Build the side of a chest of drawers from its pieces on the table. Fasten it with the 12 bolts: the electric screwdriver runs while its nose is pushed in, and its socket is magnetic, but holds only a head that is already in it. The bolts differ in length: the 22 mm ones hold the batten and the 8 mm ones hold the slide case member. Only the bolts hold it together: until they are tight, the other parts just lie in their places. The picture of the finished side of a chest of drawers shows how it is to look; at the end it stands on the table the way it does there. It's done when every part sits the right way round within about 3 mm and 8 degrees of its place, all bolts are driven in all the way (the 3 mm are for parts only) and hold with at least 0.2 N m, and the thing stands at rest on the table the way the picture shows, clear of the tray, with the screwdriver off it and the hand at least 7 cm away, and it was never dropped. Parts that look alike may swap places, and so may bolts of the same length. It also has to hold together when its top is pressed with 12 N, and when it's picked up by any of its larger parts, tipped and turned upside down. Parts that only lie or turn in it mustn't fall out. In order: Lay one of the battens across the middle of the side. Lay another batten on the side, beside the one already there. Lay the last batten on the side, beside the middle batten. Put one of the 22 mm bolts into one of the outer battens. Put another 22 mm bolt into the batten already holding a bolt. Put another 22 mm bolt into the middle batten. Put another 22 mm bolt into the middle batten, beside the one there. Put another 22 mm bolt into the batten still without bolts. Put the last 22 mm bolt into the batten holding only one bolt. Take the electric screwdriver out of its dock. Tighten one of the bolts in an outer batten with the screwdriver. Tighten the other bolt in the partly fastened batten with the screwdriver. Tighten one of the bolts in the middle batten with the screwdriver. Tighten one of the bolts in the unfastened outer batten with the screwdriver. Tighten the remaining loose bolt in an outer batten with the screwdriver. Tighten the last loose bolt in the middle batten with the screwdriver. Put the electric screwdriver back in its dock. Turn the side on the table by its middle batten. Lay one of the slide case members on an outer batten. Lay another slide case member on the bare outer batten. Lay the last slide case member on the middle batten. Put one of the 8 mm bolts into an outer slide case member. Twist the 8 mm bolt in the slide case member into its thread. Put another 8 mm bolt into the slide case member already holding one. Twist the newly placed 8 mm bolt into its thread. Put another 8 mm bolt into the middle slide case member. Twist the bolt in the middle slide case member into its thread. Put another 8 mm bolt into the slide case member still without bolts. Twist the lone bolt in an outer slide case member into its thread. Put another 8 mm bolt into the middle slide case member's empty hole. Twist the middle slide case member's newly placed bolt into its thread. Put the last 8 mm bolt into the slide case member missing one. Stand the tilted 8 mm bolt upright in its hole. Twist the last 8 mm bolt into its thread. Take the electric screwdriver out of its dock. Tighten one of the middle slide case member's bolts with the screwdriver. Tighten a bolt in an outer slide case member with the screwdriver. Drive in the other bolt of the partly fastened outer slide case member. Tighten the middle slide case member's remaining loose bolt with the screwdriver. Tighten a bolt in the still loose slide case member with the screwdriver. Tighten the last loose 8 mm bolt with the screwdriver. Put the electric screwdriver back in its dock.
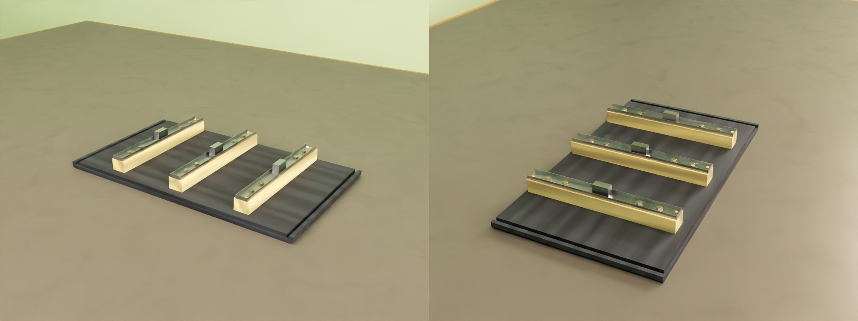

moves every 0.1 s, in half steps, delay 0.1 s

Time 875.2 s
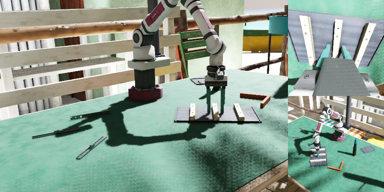C515 R566596531500600500599500484038

R498476498
R483464494500502500500
R461456488500508500500
R435458479500516500492
